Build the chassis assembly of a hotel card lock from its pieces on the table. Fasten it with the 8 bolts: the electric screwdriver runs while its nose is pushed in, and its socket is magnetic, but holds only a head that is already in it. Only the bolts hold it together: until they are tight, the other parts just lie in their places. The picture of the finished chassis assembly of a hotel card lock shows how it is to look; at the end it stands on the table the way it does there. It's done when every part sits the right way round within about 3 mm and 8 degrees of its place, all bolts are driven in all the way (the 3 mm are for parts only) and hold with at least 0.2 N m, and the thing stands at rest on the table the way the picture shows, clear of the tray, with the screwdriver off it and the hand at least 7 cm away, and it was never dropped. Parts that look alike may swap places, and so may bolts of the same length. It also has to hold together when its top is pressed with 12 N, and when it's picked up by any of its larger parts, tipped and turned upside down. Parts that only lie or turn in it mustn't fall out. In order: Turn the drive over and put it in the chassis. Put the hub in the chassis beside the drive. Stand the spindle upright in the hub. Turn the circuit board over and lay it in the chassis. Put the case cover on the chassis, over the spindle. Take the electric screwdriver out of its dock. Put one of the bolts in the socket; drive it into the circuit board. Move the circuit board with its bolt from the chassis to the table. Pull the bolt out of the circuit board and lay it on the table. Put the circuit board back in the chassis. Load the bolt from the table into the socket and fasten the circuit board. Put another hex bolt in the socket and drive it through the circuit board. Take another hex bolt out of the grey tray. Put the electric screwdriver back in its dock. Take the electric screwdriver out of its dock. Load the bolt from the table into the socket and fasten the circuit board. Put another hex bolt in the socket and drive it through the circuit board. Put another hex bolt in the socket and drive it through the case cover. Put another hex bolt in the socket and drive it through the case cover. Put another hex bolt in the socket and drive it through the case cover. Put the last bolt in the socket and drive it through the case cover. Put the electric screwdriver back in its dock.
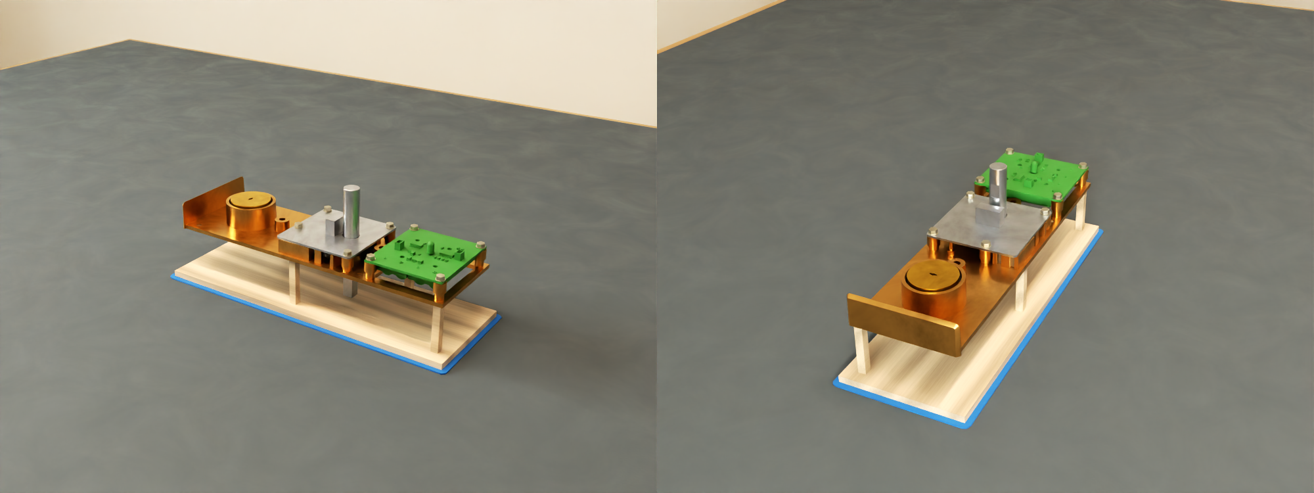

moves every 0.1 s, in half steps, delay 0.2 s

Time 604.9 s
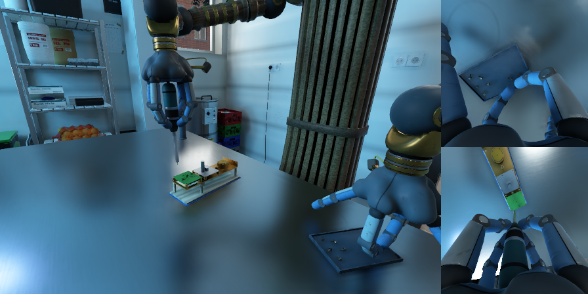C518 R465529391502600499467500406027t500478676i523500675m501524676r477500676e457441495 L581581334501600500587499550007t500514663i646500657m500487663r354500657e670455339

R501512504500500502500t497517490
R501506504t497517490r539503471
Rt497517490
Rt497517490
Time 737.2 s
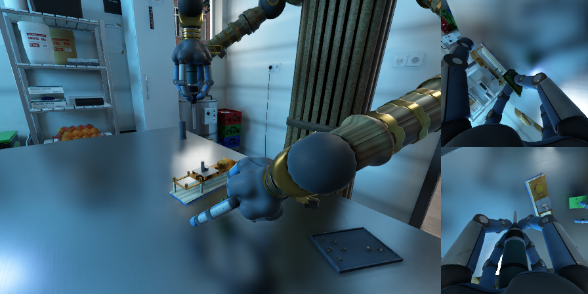C518 R475514436500600503462503407026t500478676i523501675m501524676r477500676e467477533 L510570362468564569549574454007t500513678i616500677m500487678r385500677e622481347

Rt499519488
Rt499519489
Rt499519489
Rt499519488
Rt499519488
Rt499519488
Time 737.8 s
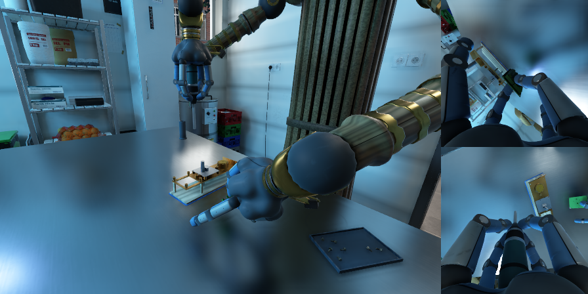C518 R475514436500600503462503407026t500478676i523500675m501524676r477500676e467477533 L510570362468564569549574454007t500513678i616500677m500487678r385500677e622481347

Rt499519488
Rt499519488
Rt499519488
Rt499519488i468502477
Rt499519488
Rt499519488
Rt499519488
Rt499519488m499463473
Rt499519488
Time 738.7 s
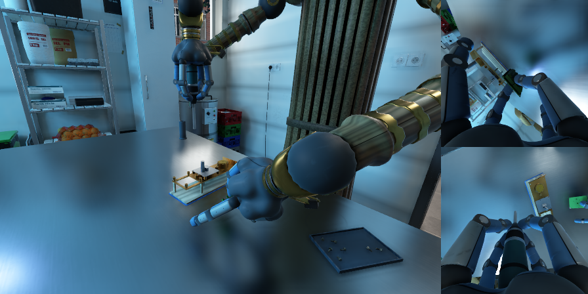C518 R475514436500600503462503407026t500478676i523501675m500524676r477500676e467477533 L510570362468564569549574454007t500513678i616500677m500487678r385500677e622481347

Rt499519488
Rt499519488
Rt499519488
Rt499519488 Lm500509495
Rt499519488
Rt499519488
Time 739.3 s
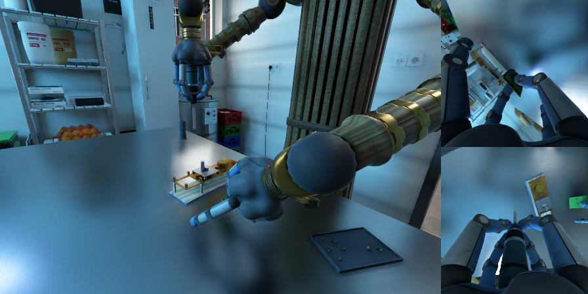C518 R475514436500600503462503407026t500478676i523501675m500524676r477500676e467477533 L510570362468564569549574454007t500513678i616500677m500487678r385500677e622481347

Rt499519488
Rt499519488
Rt499519488
Rt499519488
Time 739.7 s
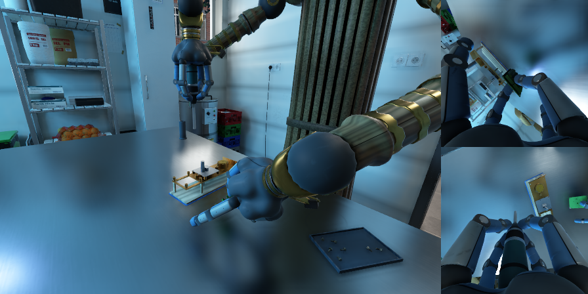C518 R475514436500600503462503407026t500478676i523501675m500524676r477500676e467477533 L510570362468564569549574454007t500513678i616500677m500487678r385500677e622481347

Rt499519488
Rt499519488
Rt499519488
Rt499519488
Rt499519488
Rt499519488
Rt499519488
Rt499519488
Rt499519488
Rt499519488 L500498502
Rt499519488 L500502502500498500500
Rt499519488 L502508502e490502502
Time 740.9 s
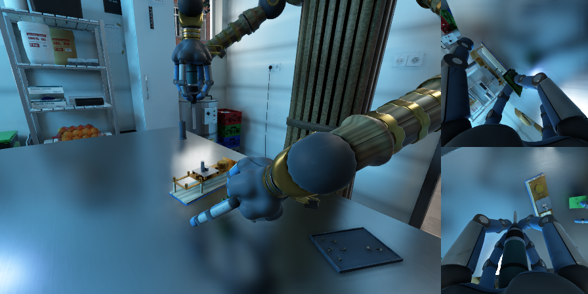C518 R475514436500600503462503407026t500478676i523501675m500524676r477500676e467477533 L510570362468564569549574454007t500513678i616500677m500487678r385500677e622481347

Rt499519488 L502514502502496500500m499509495
Rt499519488 L502518502502494500500
Rt499519488 L503516504
Rt499519488 L502510502500498502500
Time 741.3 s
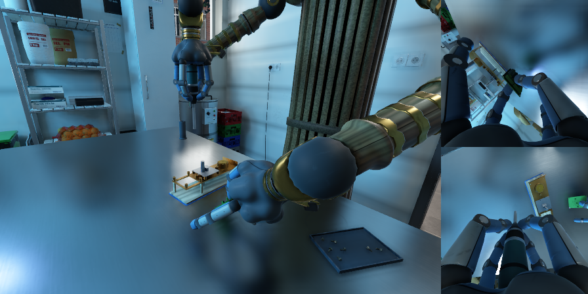C518 R475514436500600503462503407026t500478676i523501675m500524676r477500676e467477533 L510572362466564569550574456007t500513678i616500677m500487678r385500677e622483348

Rt499519488 L501506504
Rt499519488 Lt500494497m499508496
Rt499519488 L502500502t500498499m500503499
Rt499519488 Lt500501500m500499500
